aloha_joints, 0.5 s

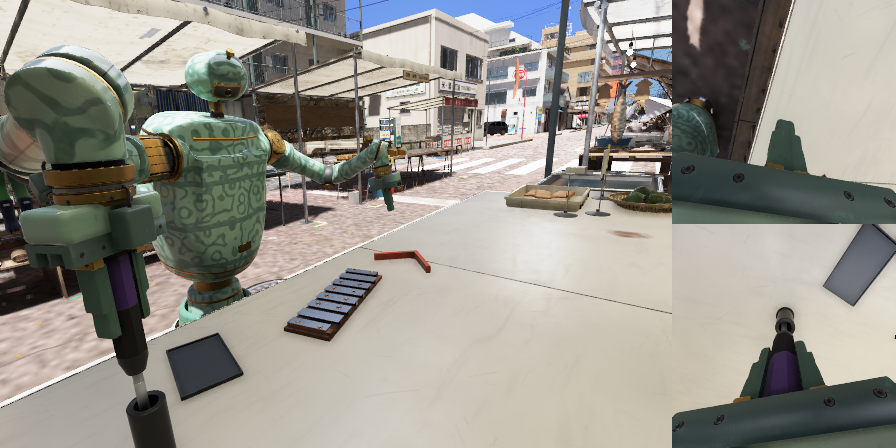R joints 114 65 -91 54 131 -124 19, 530 -599 206, 0 -1 -100, -22 97 -1, 29. L joints 40 59 -14 110 108 -129 -30, 500 410 103, 21 1 -98, 96 -18 20, 0. Torso joints 222. Base. Camera 874 -787 374, -43 87 -25, 90 44 -5
[0.700, 1.024, -0.241, 1.919, 1.885, -2.244, -0.517, 0.00, 1.987, 1.139, -1.587, 0.946, 2.289, -2.159, 0.328, 0.26, 0.222, 0.000, 0.000, 0.000]

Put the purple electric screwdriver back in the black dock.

[0.698, 1.025, -0.239, 1.919, 1.884, -2.243, -0.518, 0.00, 1.894, 1.163, -1.575, 0.988, 2.231, -2.032, 0.277, 0.17, 0.222, 0.000, 0.000, 0.000]
